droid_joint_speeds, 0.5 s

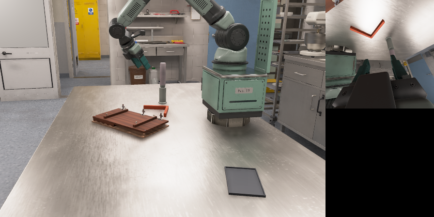R joints -6 43 -23 99 -11 69 -39, 381 -189 237, -52 -31 -79, 50 -86 0, 62. Camera 513 1210 443, -16 -94 -29, -99 16 0

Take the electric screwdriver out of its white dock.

[0.20, -0.03, -0.12, -0.04, 0.34, 0.15, 0.19, 0.34]
